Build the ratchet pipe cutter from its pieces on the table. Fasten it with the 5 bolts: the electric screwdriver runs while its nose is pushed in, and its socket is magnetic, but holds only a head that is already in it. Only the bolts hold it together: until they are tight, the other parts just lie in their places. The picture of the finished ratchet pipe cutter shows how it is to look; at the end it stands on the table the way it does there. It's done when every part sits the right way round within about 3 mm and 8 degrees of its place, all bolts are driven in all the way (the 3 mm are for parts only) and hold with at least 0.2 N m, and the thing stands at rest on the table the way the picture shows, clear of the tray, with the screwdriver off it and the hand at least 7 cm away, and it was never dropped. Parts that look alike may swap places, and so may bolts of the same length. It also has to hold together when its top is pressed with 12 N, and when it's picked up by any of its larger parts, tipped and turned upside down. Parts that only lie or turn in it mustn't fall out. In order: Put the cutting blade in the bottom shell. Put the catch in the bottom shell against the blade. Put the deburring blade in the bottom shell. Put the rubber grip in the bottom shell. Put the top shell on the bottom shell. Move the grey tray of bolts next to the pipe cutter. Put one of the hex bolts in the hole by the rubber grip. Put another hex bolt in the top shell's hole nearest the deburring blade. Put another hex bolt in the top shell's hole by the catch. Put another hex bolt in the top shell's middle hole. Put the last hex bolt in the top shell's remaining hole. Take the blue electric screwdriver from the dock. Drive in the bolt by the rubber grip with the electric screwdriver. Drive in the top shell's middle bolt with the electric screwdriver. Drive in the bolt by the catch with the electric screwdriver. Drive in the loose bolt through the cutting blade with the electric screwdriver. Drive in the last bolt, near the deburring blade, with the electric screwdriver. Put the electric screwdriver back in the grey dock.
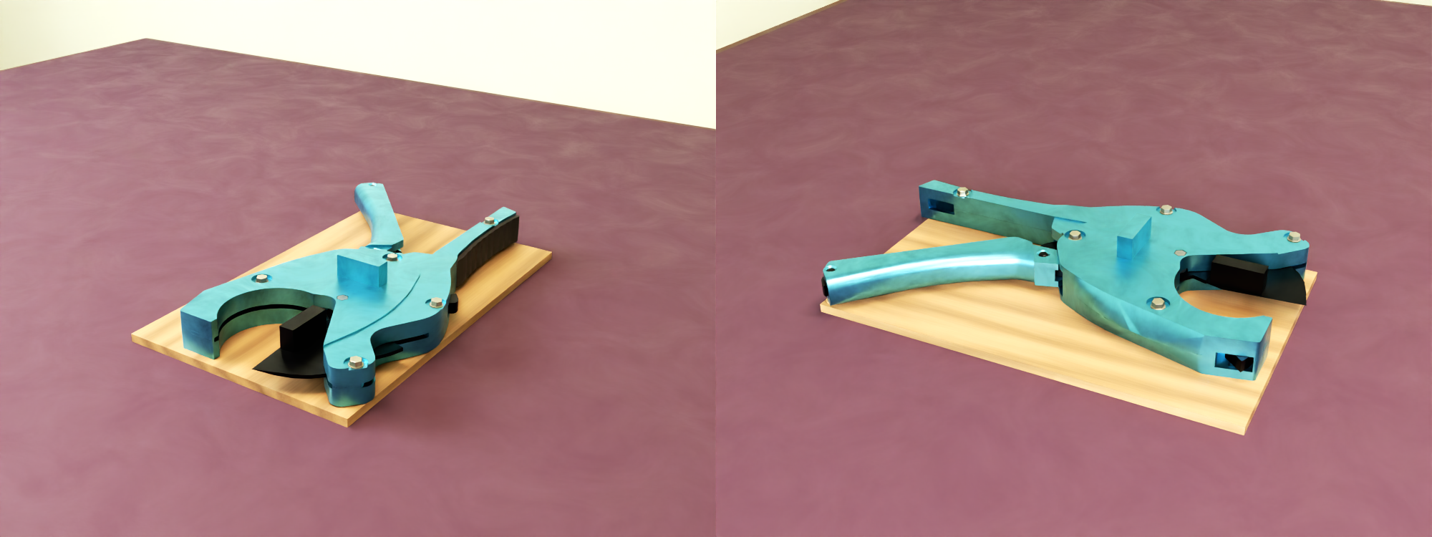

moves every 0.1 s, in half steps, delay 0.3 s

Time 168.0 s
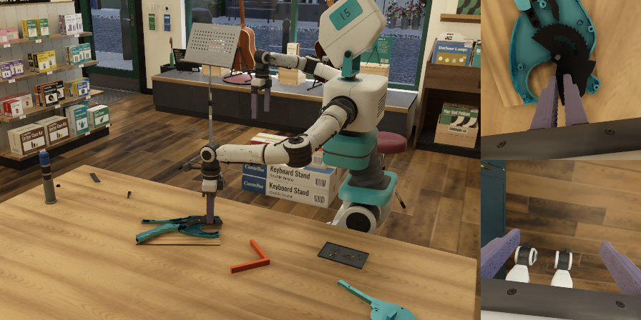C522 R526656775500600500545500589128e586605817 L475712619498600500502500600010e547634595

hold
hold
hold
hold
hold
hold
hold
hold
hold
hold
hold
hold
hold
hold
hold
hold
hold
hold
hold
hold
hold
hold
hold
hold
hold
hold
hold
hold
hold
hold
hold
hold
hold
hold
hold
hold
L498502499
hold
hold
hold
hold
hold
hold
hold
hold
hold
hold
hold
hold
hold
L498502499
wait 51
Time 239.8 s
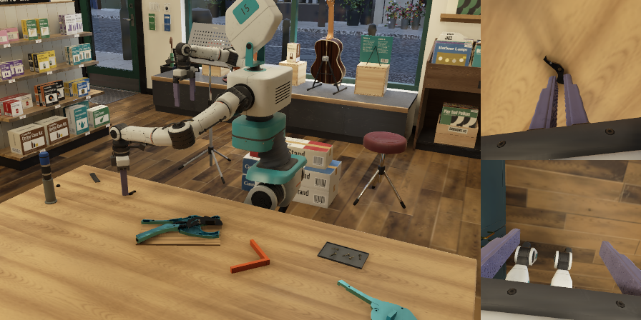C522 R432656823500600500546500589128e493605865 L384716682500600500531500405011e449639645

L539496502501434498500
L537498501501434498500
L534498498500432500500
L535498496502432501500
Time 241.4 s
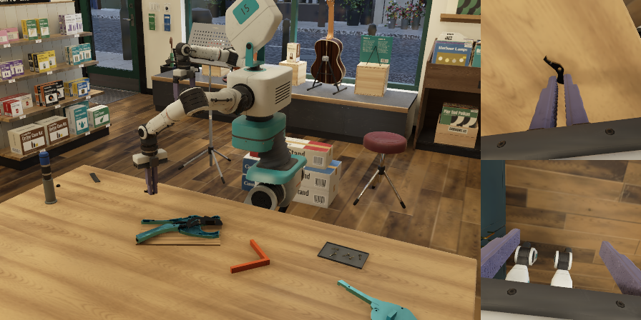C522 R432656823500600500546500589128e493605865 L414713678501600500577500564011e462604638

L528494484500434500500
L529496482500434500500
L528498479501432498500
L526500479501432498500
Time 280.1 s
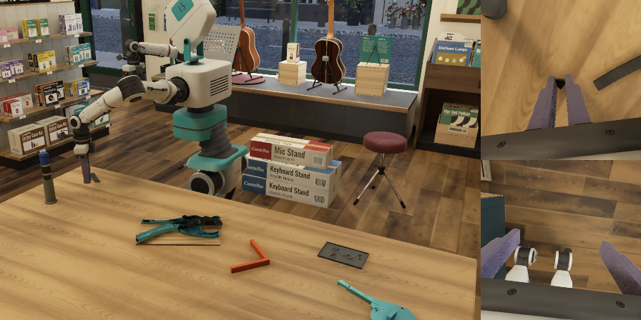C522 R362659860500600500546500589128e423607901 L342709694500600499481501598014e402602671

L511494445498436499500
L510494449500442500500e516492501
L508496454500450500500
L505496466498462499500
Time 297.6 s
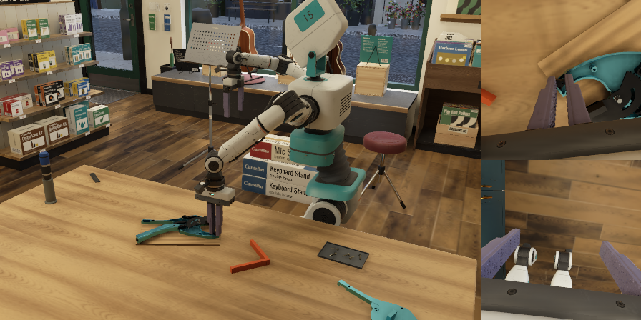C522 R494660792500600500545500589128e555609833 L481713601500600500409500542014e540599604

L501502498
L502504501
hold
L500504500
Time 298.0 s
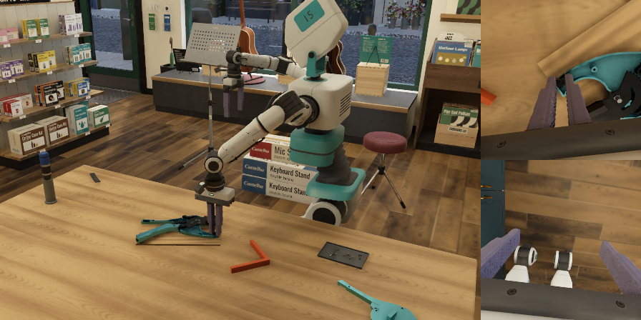C522 R494660792500600500545500589128e555609833 L481713601501600500409500542014e540599604

hold
hold
hold
hold
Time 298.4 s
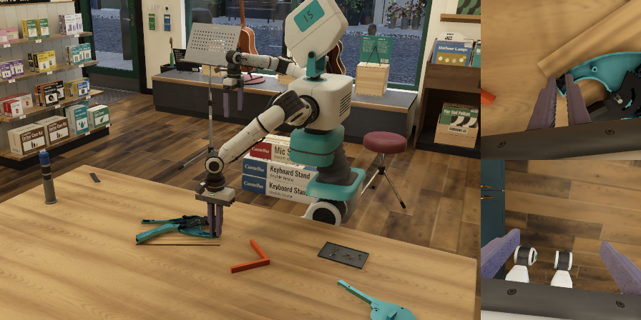C522 R494660792500600500545500589128e555609833 L481714601500600500409500542014e540599604

hold
hold
hold
hold
hold
R500502500 L500502500
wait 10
L500500500500500500514
L500500500500500500507
hold
hold
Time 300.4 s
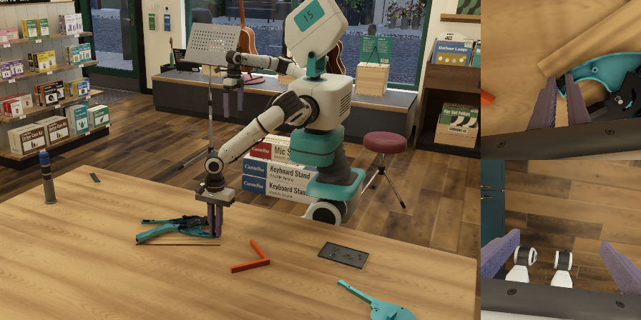C522 R494660792500600500545500589128e555609833 L481714601500600500409500542014e539599604

hold
hold
hold
L498496499
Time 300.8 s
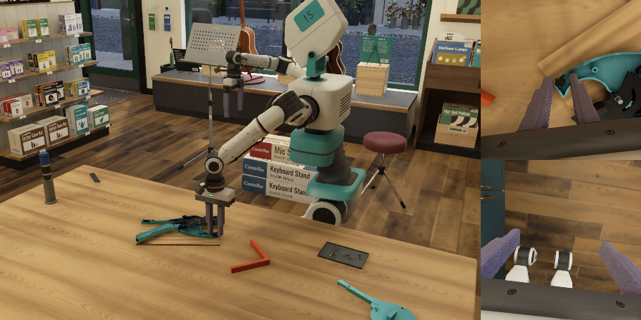C522 R494660792500600500545500589128e555609833 L481714601500600500409500542021e539599604

L498488499
L498480499
L500474500
L500476500
L500484500
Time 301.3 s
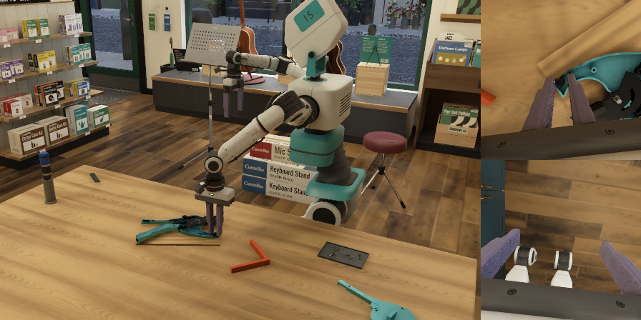C522 R494660792500600500545500589128e555609833 L481713601500600500409500542021e540599604

L500492500
hold
hold
hold
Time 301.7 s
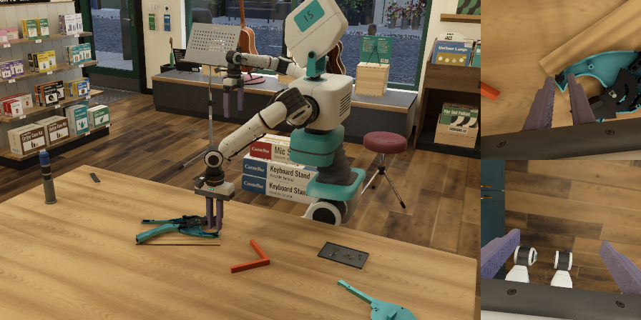C522 R494660792500600500545500589128e555609833 L481708601500600500409500542021e542597604

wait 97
L499498502500502500500
L494498505503508499506
L481498507505520497500
L466500508506534495516
L453500515508548494500
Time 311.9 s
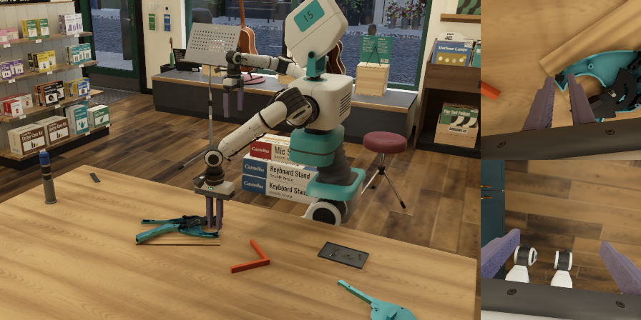C522 R494660792500600500545500589128e555609833 L481708601500600500409500542021e542597605

L447502521509558492511
L442502524507562490500
L442502525506564489511
L442500530506564489500
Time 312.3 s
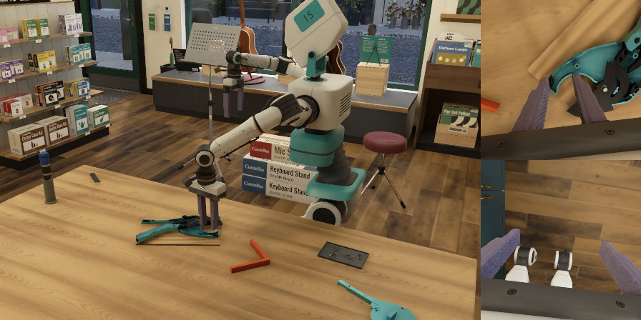C522 R494660792500600500545500589128e555609833 L474707603504600504422501563037e537603603

L443500534504564489511
L442502538502566486500
L442502538500566485511
L446500539500564487500
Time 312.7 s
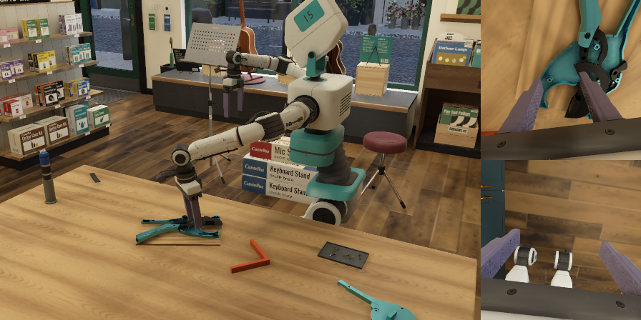C522 R494660792500600500545500589128e555609833 L462707609515599505460501592059e524619605

L447498540497564489510
L449500542494566487500
L449502547491566489511
L451500547490566491500
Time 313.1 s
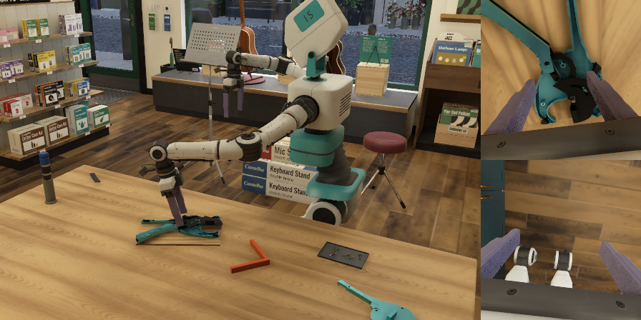C522 R494660792500600500545500589128e554609833 L449708617526597498508500600081e507639617

L453500550490566491511
L455502555490566491500
L455502561488566492507
L457500564487564494500
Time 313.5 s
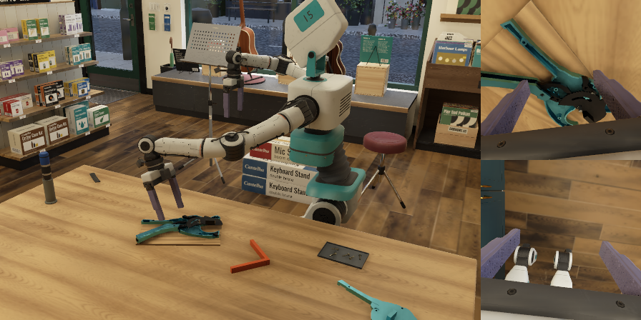C522 R494660792500600500545500589128e554609833 L439708627529593480555501584102e494644633

L457498564489564496500
L457500564488564498500
L458502566486564498503
L462504568485564500500
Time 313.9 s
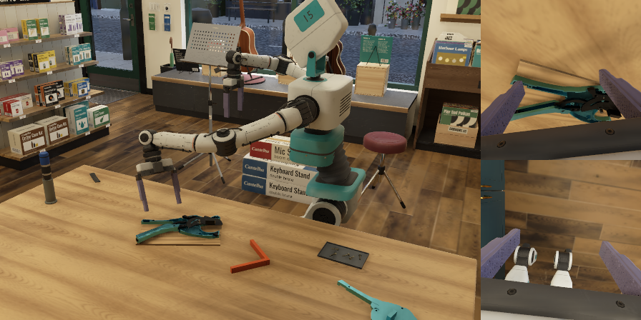C522 R494660792500600500545500589128e554609833 L429708640520589459588502547120e487644646

L465504571487564502500
L469506572487564502500
L469506578488564505500
L468504580490564505500
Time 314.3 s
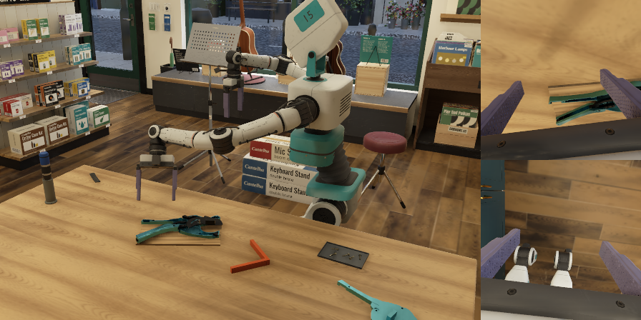C522 R494660792500600500545500589128e554609833 L420708654498584446600503500123e486646652

L468500580489564507500
L470498581491562510500
L475500578491558508500
L479502565494548506500
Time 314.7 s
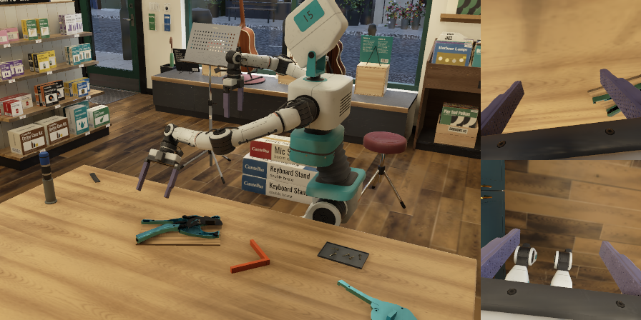C522 R494660792500600500545500589128e554609833 L413709671468578446588503452123e486647653

L484504550496536507500
L491504529499520504500
L496502511501508503500
L499500504
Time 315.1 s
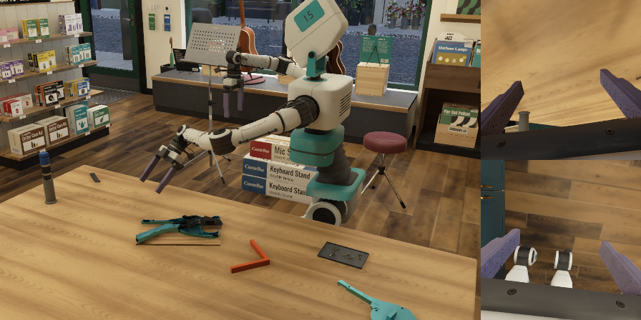C522 R494660792500600500545500589128e554609833 L407709687443572460560503420123e486647652

L500500500500502500500
hold
hold
hold
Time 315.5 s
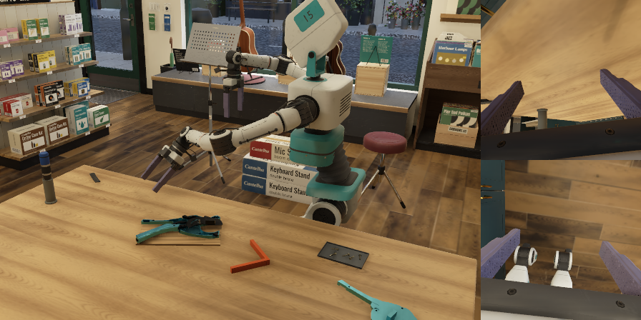C522 R494660792500600500545500589128e555609833 L406710691438570466551504414123e486647652

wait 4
B502500500
B509500500
B520500500
B532500500
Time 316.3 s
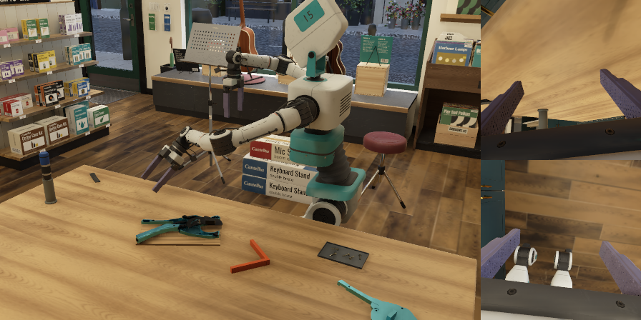C522 R494660792500600500545500589128e555609833 L406709691438571466551504414123e486647651

B543500500
B552500500
B559500500
B563500500
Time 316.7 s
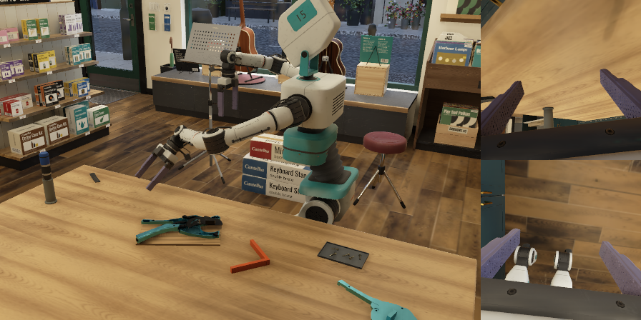C522 R485660796500600500545500589128e548609837 L397709696438571466551504414123e479647655

B564500500
B564500500
B561500500
B556500500
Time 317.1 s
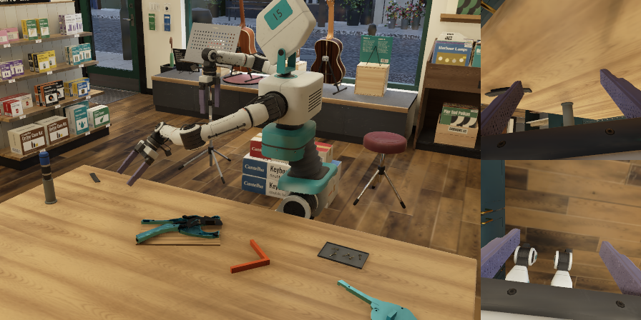C522 R461660808500600500545500589128e525609848 L374710707438571466551504414123e457647666

B549500500
B540500500
B530500500
B518500500
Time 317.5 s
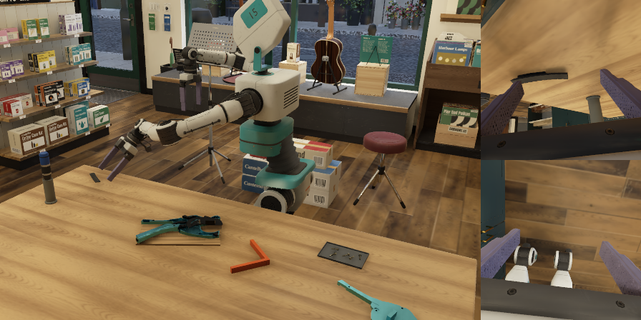C522 R438660820500600500545500589128e501609860 L350710719438571466551503414123e433647678

L503498499
hold
hold
hold
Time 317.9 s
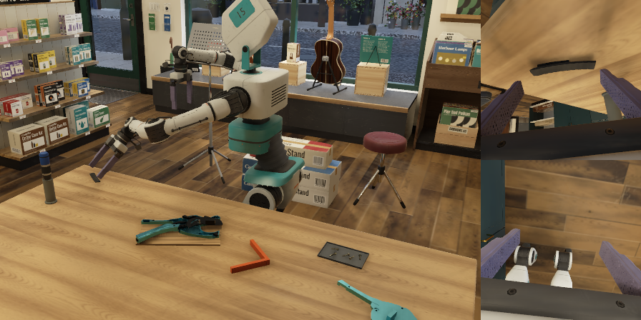C522 R428660825500600499545500589128e489609866 L340710724438571466551503414123e421647684

hold
hold
hold
hold
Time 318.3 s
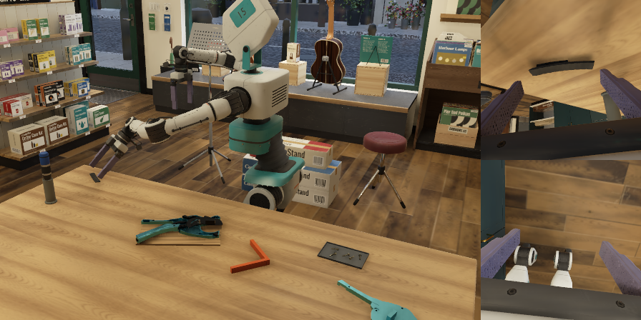C522 R428660824500600500545500589128e489609866 L341710724438571466551504414123e421647684

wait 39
L500500500500500500503
L501504498
L501510498500500500497
L499518497
L501522498500502500500
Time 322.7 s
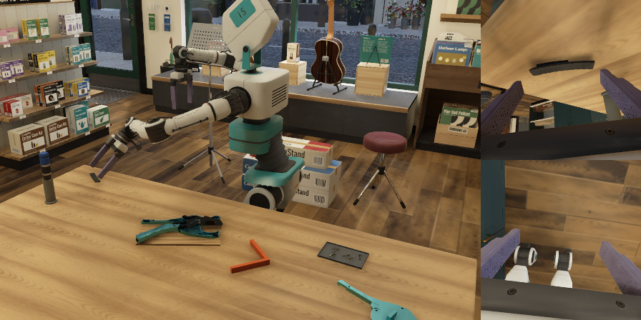C522 R428660824500600500545500589128e489609866 L341710724438571466551504414125e421647684

L503522499
L502516501
L501512503
L500508500
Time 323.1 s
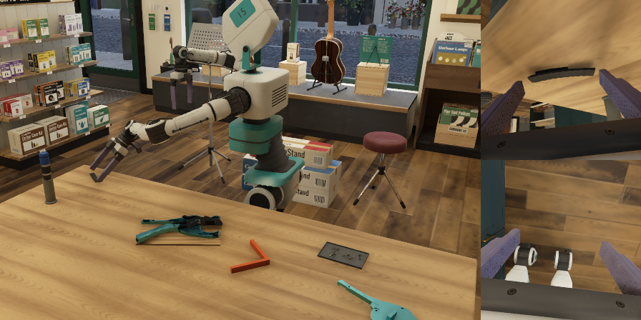C522 R428660825500600500545500589128e489609866 L341714723438571466550503414120e421649684

hold
hold
hold
hold
